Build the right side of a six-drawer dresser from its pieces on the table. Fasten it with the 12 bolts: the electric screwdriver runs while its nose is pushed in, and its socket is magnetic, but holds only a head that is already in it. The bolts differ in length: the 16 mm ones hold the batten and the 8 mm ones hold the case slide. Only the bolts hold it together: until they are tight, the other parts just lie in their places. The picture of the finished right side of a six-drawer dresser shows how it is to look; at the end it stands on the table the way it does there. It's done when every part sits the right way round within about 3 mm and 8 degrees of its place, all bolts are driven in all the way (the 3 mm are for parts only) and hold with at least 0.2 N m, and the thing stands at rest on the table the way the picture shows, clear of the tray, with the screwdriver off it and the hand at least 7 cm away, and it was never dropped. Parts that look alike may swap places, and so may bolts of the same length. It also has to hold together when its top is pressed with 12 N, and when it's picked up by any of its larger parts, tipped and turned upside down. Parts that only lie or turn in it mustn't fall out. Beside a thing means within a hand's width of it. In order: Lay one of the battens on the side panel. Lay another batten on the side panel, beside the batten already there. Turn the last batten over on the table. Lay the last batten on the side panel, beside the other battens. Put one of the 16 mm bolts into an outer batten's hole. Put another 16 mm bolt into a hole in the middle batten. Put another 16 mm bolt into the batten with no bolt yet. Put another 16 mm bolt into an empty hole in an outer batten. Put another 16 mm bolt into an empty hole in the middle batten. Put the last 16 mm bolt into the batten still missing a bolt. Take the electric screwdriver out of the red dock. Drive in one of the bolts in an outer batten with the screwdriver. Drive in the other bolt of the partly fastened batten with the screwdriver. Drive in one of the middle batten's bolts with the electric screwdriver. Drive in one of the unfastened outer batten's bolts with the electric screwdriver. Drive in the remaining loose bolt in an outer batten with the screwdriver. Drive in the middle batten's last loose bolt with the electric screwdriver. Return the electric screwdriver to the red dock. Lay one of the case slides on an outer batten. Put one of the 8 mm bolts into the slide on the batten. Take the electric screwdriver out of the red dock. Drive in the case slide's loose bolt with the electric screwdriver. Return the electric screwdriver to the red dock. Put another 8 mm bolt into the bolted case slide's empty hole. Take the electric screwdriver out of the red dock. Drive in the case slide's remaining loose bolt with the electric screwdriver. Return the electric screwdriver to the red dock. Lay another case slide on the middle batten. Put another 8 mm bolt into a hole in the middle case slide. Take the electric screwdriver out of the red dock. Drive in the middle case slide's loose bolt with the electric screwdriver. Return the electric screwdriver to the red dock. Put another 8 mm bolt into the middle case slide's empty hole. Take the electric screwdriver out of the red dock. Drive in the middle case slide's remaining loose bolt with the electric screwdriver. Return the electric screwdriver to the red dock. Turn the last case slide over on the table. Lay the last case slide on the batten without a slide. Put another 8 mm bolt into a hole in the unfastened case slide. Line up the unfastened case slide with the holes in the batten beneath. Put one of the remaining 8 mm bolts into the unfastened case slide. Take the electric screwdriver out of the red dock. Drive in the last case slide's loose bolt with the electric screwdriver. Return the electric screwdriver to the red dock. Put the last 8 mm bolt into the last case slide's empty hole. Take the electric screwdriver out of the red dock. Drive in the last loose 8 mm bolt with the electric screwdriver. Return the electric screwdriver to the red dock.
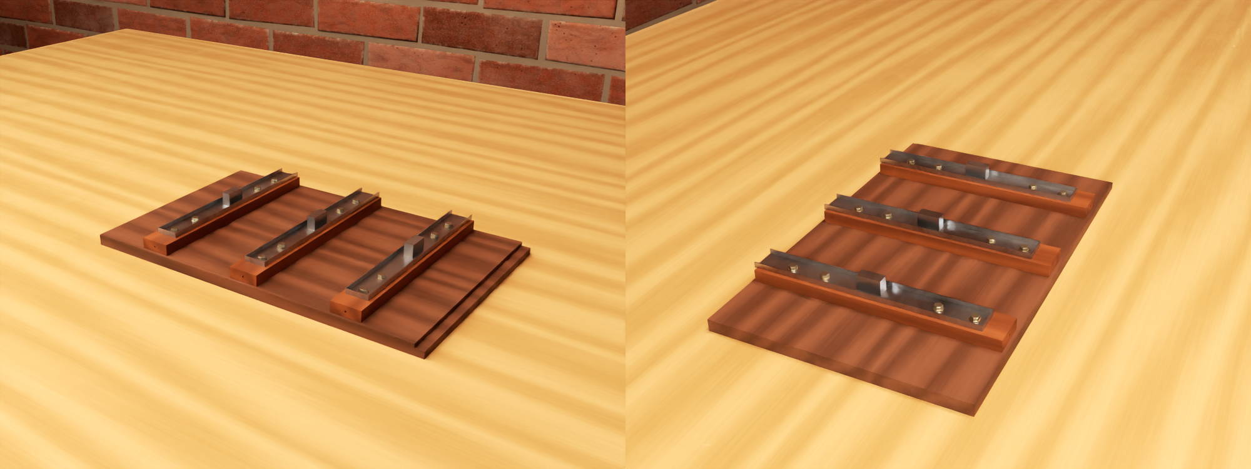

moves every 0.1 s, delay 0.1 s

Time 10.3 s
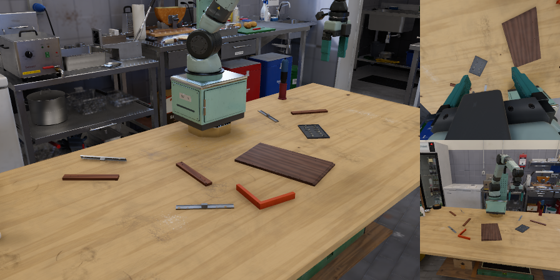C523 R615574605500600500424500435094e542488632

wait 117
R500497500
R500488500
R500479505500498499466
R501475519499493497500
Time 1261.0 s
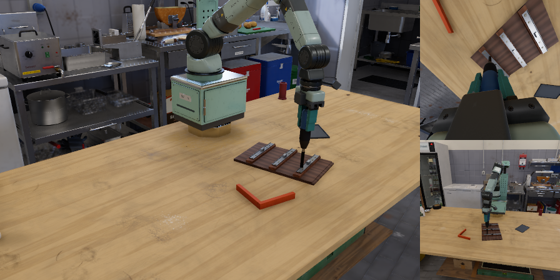C523 R582619550499600500461500592035e555509607

hold
hold
hold
hold
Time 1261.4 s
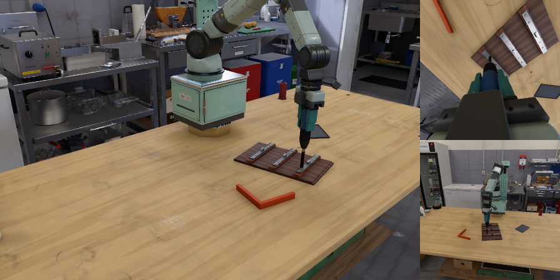C523 R582619550499600500461500592035e555509607

hold
hold
hold
hold
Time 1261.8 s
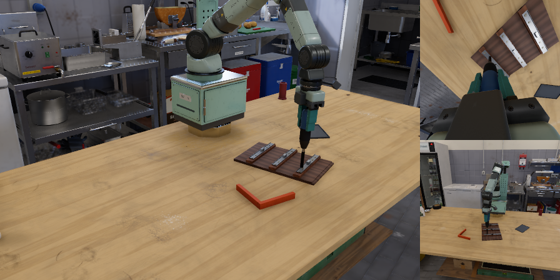C523 R582619550499600500461500592035e555509607

hold
hold
hold
hold
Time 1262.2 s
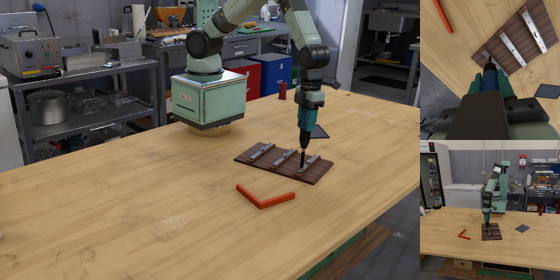C523 R582619550499600500461500592035e555509607

hold
R500497500
R499491500
R498487498
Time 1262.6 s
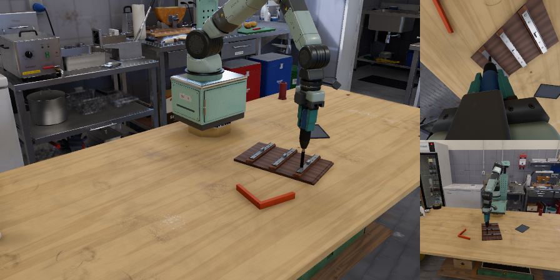C523 R582619551499600500461500592035e555508607

R497488496
R497493496
hold
hold
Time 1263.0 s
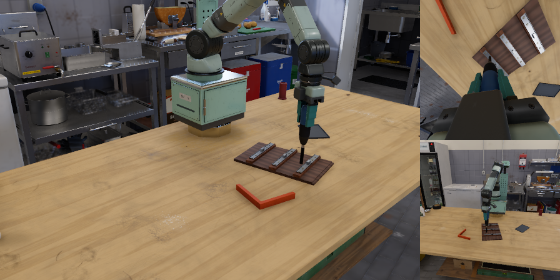C523 R581615549499600500461500592035e553507607

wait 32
R500500500
R501501501
R502503501
R503503501
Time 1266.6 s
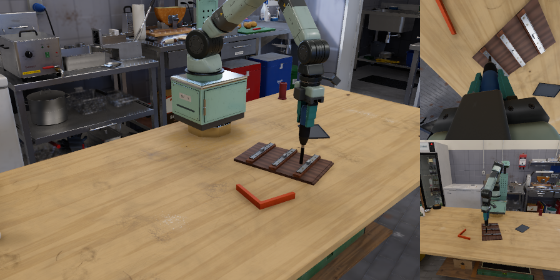C523 R581616549499600500461500592035e554507607

R503503501499500500500
R502503501
R502503501
R502503501
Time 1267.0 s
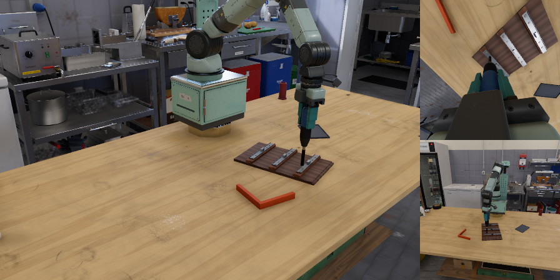C523 R582618550499600499461500592035e555508607

R502503501
R501502501
hold
R501500500
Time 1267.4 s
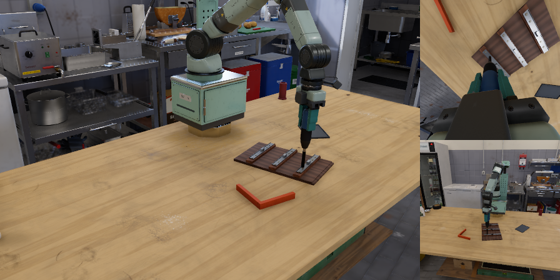C523 R583619550499600499461500592035e555509607

hold
R500500500
R499500500
R500501500
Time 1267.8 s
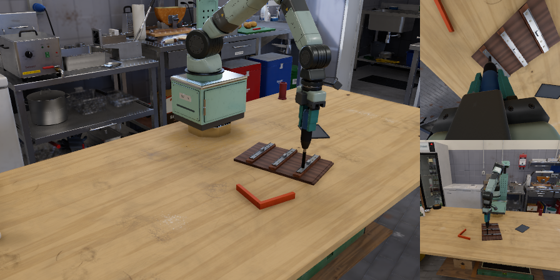C523 R583620550499600499461501592035e556509607

hold
R500500500
hold
hold
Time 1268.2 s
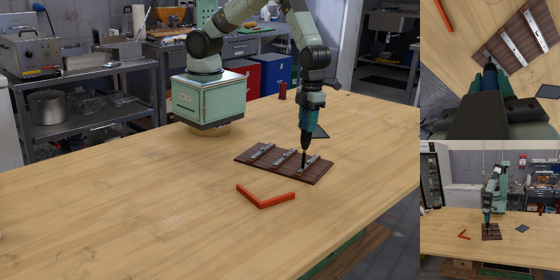C523 R583620550499600499461500592035e556509607

hold
hold
hold
R500501500
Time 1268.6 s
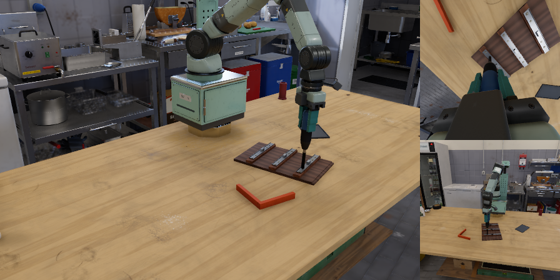C523 R583620550499600499461501592035e556509607

R500500500
hold
hold
hold
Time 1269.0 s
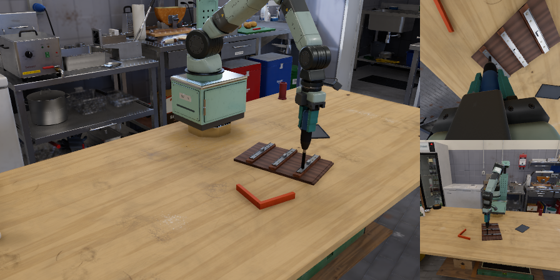C523 R583620550499600499461501592035e556509607

hold
hold
hold
hold
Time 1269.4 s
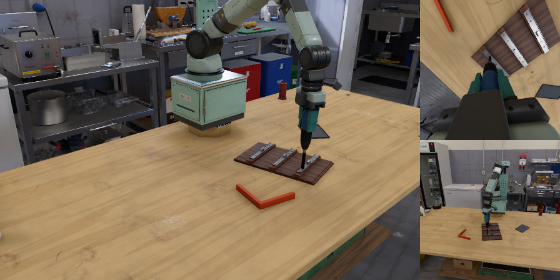C523 R583620550499600499461501592035e556509607

hold
R500499500
hold
R500500500
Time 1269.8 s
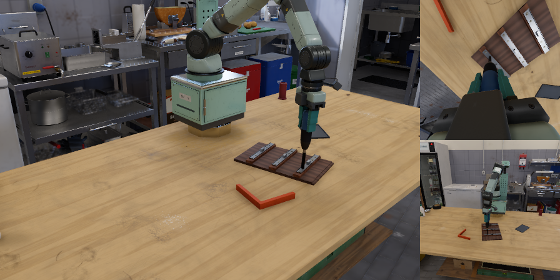C523 R583620550499600499461501592035e556509607

hold
hold
hold
hold
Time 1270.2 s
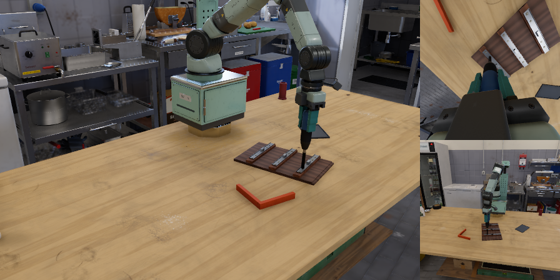C523 R583620550499600499461501592035e556509607

hold
hold
R500499500
hold
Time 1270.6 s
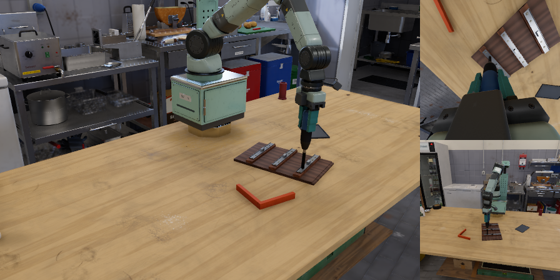C523 R583620550499600499461501592035e556509607

R500500500
hold
hold
hold
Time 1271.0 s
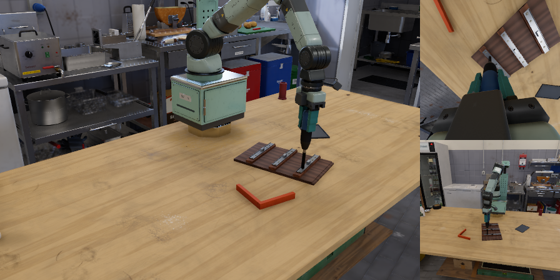C523 R583620550499600499461501592035e556509607

hold
Re503501503
hold
hold
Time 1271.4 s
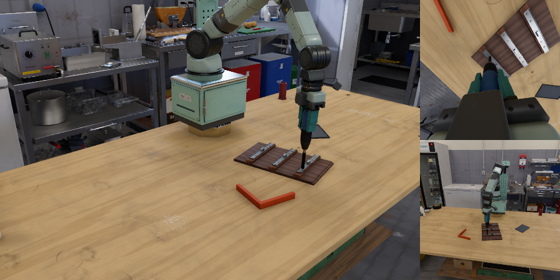C523 R583620550499600499461501592035e556509608

hold
hold
hold
hold
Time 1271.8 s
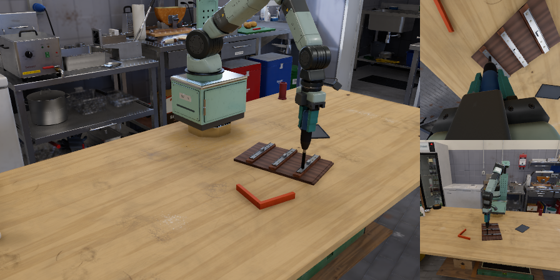C523 R583620550499600499461501592035e556509608

hold
hold
hold
R500501501499500500500
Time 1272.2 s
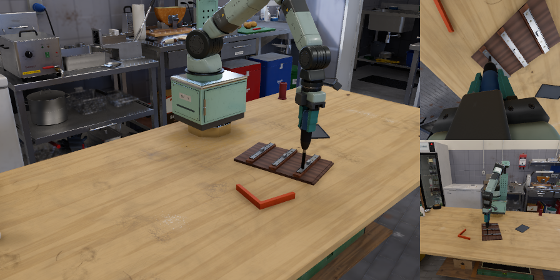C523 R583620550499600499461501592035e556509608

R500502502
R500503501
hold
hold
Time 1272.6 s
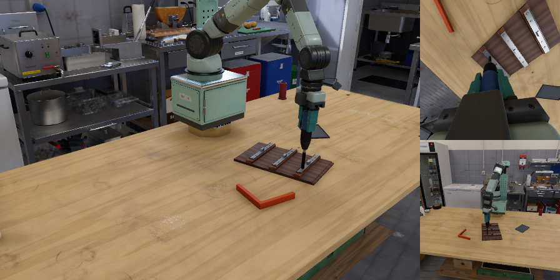C523 R583620550499600498461501592035e557509608

hold
R500503500
hold
R500503501
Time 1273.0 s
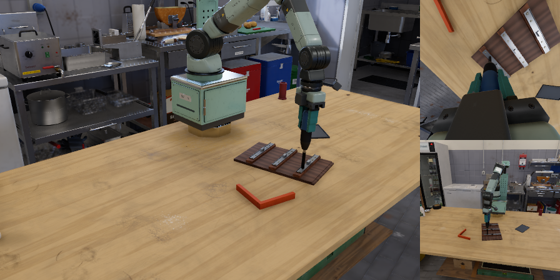C523 R583621550499600498461501592035e557509608

hold
hold
R500503500
hold
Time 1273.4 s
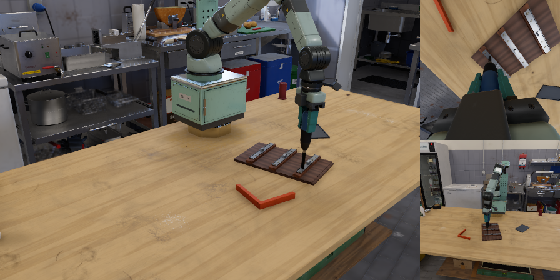C523 R583621551499600498461501592035e557509608

hold
hold
R500503501
hold
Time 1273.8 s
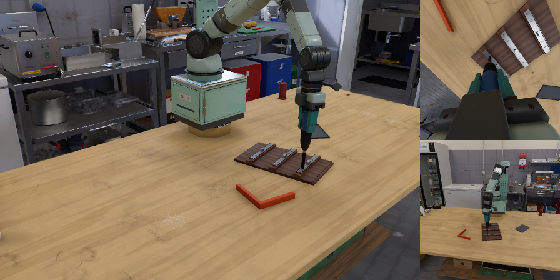C523 R583621550499600498461501592035e557510608

hold
R500503500
hold
hold
